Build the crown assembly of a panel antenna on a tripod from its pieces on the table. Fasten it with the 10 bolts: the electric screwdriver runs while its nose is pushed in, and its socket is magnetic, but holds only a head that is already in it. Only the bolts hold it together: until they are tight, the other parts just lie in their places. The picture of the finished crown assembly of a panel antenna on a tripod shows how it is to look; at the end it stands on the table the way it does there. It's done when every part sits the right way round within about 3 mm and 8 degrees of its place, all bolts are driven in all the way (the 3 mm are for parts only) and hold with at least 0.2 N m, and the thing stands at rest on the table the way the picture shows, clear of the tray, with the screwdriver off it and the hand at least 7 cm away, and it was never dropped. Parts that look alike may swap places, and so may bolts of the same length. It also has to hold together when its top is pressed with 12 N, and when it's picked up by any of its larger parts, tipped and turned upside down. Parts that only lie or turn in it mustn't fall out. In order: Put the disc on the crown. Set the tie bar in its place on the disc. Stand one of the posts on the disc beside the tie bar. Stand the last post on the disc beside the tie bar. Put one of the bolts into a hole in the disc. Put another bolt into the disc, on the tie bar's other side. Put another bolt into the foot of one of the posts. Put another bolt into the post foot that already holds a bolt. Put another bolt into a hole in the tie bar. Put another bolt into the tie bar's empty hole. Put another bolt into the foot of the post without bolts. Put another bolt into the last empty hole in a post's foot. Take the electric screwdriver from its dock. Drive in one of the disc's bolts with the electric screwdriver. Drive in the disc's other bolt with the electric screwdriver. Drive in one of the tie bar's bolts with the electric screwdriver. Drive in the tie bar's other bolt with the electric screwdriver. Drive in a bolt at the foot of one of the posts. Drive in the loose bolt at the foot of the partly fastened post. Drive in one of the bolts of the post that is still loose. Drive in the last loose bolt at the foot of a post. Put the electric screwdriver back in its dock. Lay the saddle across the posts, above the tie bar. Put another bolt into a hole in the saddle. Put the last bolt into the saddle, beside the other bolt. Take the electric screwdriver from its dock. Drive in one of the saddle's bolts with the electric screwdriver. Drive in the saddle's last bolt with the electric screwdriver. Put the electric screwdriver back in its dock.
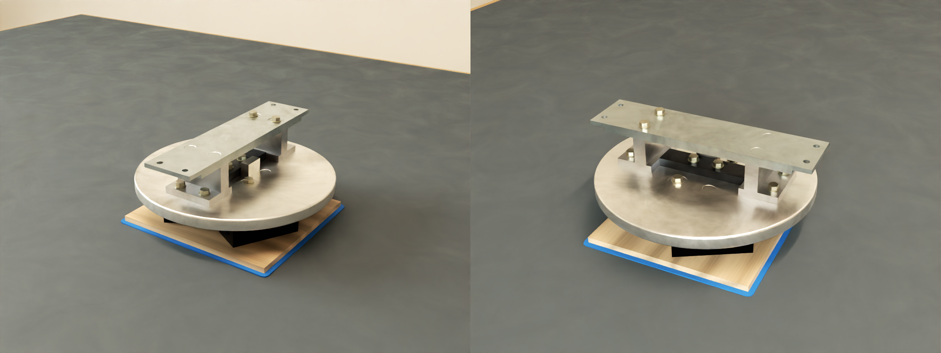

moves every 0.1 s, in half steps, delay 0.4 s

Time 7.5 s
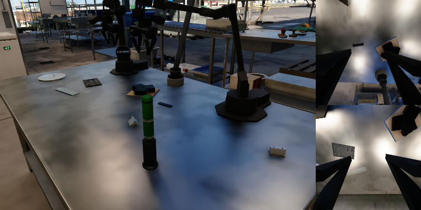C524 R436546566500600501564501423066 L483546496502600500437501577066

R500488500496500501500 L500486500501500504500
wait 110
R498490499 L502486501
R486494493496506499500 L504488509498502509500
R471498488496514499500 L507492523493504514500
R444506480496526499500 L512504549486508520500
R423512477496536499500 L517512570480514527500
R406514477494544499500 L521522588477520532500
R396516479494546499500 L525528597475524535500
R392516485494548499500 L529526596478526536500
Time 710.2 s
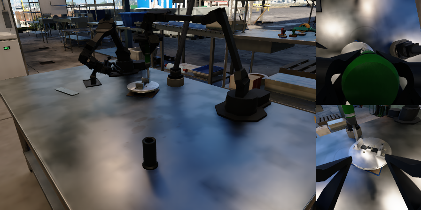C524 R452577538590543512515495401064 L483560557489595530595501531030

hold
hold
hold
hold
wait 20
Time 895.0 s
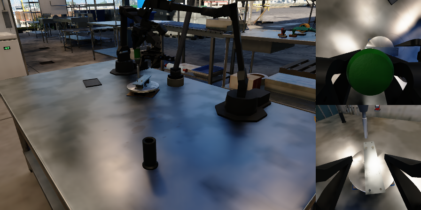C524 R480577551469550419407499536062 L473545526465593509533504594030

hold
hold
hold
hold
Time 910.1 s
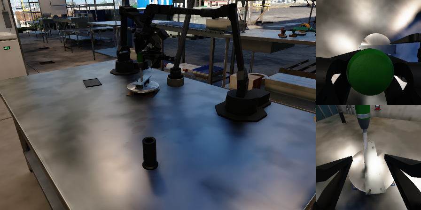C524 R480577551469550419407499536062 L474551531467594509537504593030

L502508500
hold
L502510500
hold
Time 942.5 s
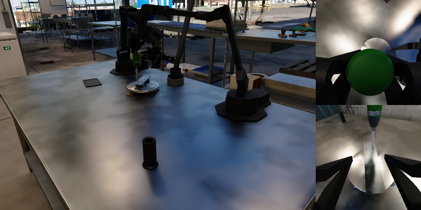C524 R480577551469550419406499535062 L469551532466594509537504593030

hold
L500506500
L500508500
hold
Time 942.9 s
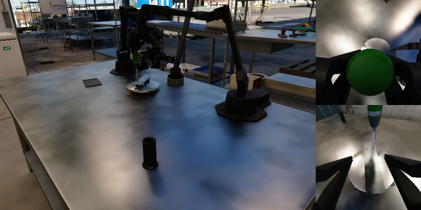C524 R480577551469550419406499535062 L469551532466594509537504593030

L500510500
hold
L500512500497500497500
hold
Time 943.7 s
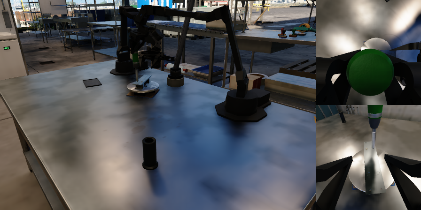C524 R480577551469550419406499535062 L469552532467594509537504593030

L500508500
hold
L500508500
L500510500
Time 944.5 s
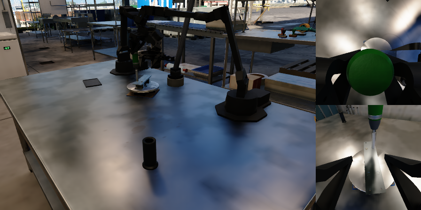C524 R480577551469550419406499535062 L468553532467594509537504593030

hold
hold
L500512500
hold
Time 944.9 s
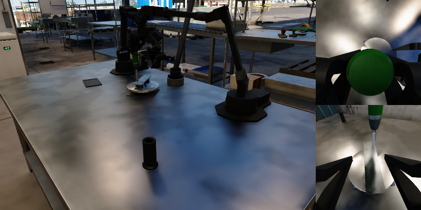C524 R480577551469550419406499535062 L468553532467594509537504593030

hold
L500512500
L500512500499500496500
hold
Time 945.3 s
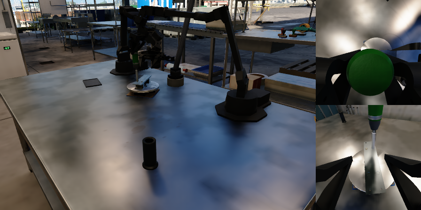C524 R480577551469550419406499535062 L468553532467594509537504593030

L500512500
hold
hold
L500510500
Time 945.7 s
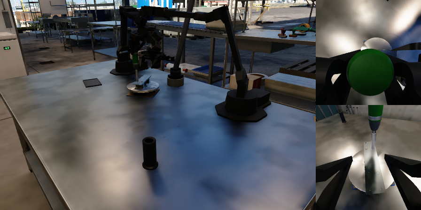C524 R480577551469550419406499535062 L468553532467594509537504593030

hold
L500512500
hold
hold
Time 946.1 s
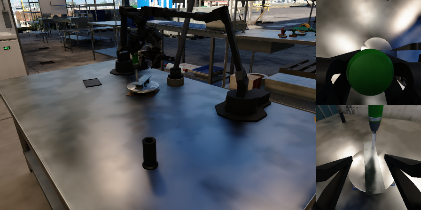C524 R480577551469550419406499535062 L468554532468594509537504593030

hold
L500512502
hold
L500514502
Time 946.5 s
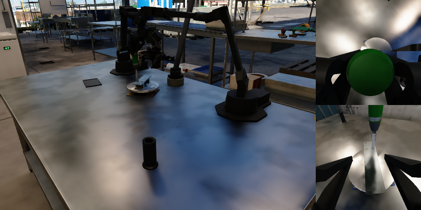C524 R480577551469550419406499535062 L468554532468594509534503594030

L500514502497502497500
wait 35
R501484498 L500512502
R488482501498504499500 L498492500500500500500
R470476505500510500500 L498470500503500503500
R443470509506518501500 L495456497503500505500
R417464515511524502500 L494452493503498505500
R399462526516530500500 L489448480503496505500
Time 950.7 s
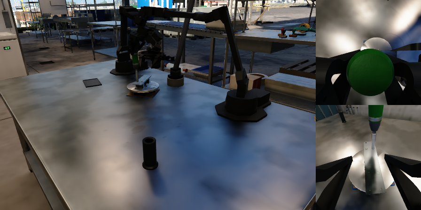C524 R480577551469550419406499535062 L468554532468594509536504593030

R389466537522532499500 L481448461504492507500
R392470546526532496500 L467458432504486507500
R396472556529532493500 L457464405504480507500
R406476563531530491500 L456452383504476509500
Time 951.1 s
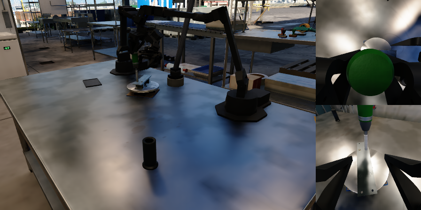C524 R473576552462553424409495541062 L468552532468594509536504593030

R416480569532528486500 L459440370503474512500
R427482573533524484500 L466438366503474514500
R436484577534520480500 L472440367503474514500
R449484578533516476500 L479442367503474514500
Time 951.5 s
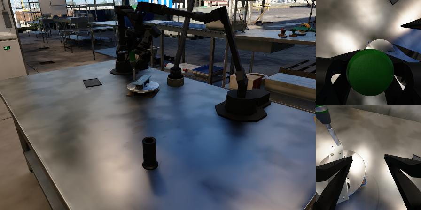C524 R456573559450564441417486554062 L465549524468594507531503595030

R461484579533514474500 L483440366503474514500
R474484580530510470500 L489438365501476514500
R482484580529506468500 L495438366501476514500
R492484578527502465500 L501440366501476514500
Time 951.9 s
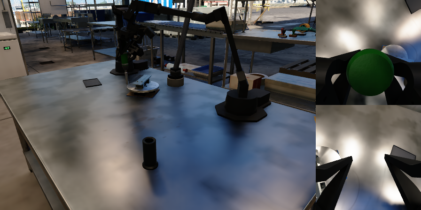C524 R443572570448577463424478561062 L458548503467594502516504599030

R501482574524500461500 L505440367501474514500
R510478569519498459500 L511438366499474515500
R518476566517494457500 L516438367499474515500
R525472562513490458500 L523440365499474515500
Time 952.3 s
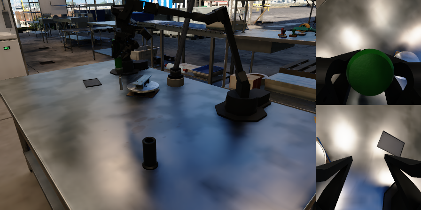C524 R438571582459589482424477560062 L455547481466594497502504600030

R530470559509488459500 L530440365497474515500
R530472548505490462500 L537442368497474513500
R526474539503492469500 L539442371497476513500
R518482524499494480500 L544442374497476513500
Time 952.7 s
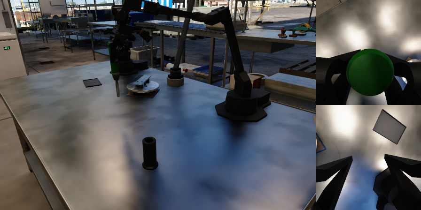C524 R438569594479598495418486556062 L456546460467594492487504599030

L549442375495476514500
L555442378495474514500
L560440379495474514500
L564438382493474514500
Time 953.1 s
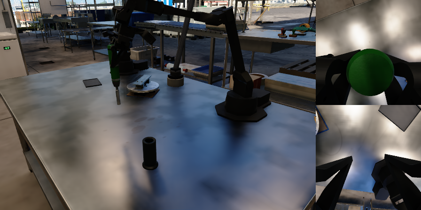C524 R443565602500600499413501549062 L460546438468594487473504596030

L571436382493474514500
L576436387493476512500
L581436390493476512500
L579444401493476512500
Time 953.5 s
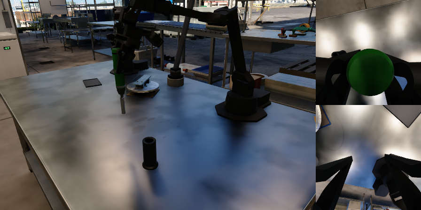C524 R444564603505600499412504548062 L468546417470594482459504591030

L574454415492478510500
L558464441492484510500
L538474468
L520472489
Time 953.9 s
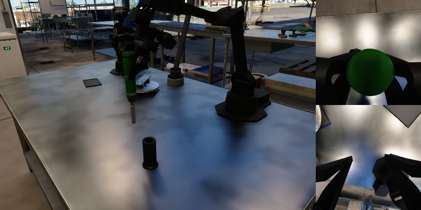C524 R444564603505600500412504548062 L479544398473594478447504584030

hold
hold
hold
L505452505
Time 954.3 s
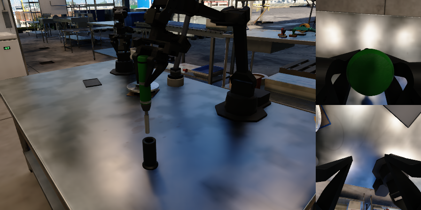C524 R444564603505600500412504548062 L489546385475593475438504578030

hold
hold
hold
hold
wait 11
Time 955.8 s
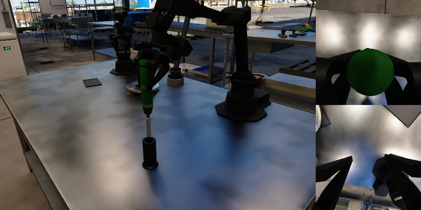C524 R444564604505600500412504548062 L490547385475593475438504578030

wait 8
L503454503
L503462503
L501470506
L501478506
L501484506492500508500
L499492506
L499502504
L497512505
L497520505494502508500
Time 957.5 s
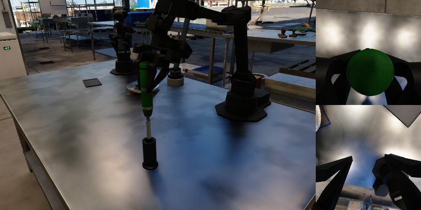C524 R444564604505600500412504548062 L490549385475593475438504578030

L497530503496502507500
L496536501497502505500
L496530499
L495522497
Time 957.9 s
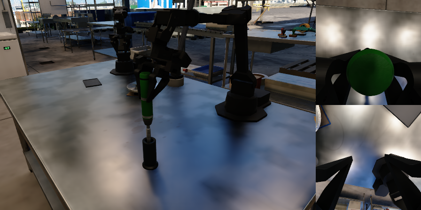C524 R444564604505600500412504548062 L489557385475594475438505578030

L495516497
L495514497
L495510497
L497506497499502502500
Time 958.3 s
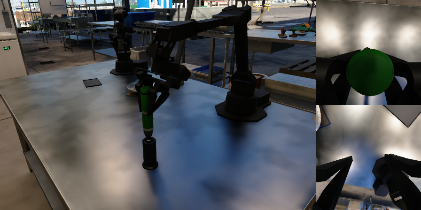C524 R444564604505600500412504548062 L489566386475594475438504579030

L496500499
hold
hold
hold
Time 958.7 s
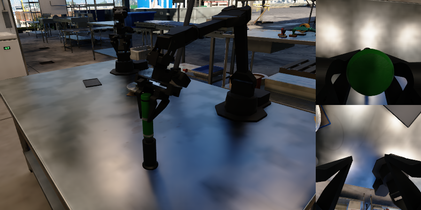C524 R444564604505600500412504548062 L489570385475593475438504579030

hold
R500492500 L493494497497500503528
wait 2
R500492500498500499500 L496494501499500502500
hold
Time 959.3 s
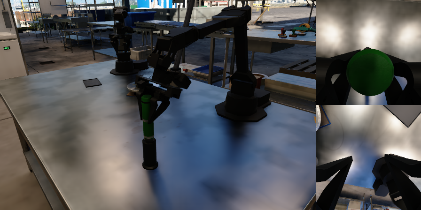C524 R444564604505600500412504548062 L489571385475594475439504579030

hold
hold
L505480505
L517462510497500505500
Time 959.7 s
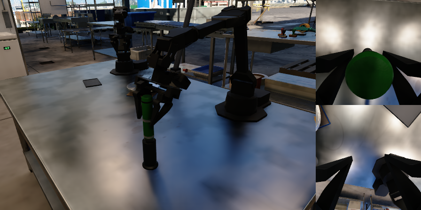C524 R444564604505600500412504548062 L489571385474593475439505579058

L532450523495500505500
L550440536
L560438545
L565446548
L558452544
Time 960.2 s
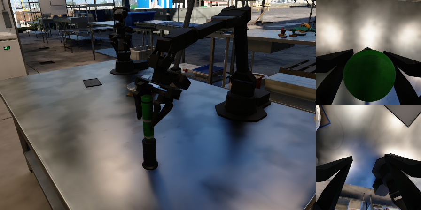C524 R444564604505600500412504548062 L489572386475594475439504579058

L547460534
L530466522
hold
L507474504
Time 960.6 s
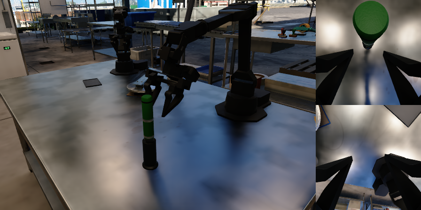C524 R444564604505600500412504548062 L498567393475593475439505579058

hold
hold
hold
hold
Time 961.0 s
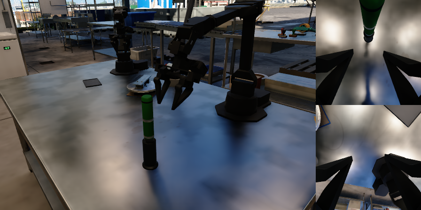C524 R444564604505600500412504548062 L504565397475593475439505579058

hold
hold
hold
hold
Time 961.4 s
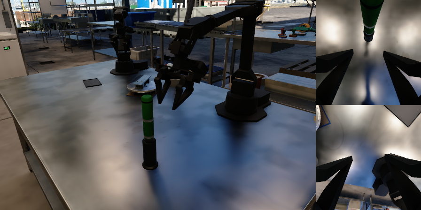C524 R444564604505600500412504548062 L504566397475593475439505579058

hold
hold
hold
hold
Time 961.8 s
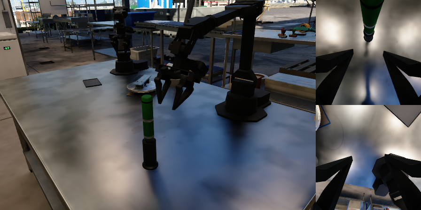C524 R444564604505600500412504548062 L504566397475593475439505579058

done
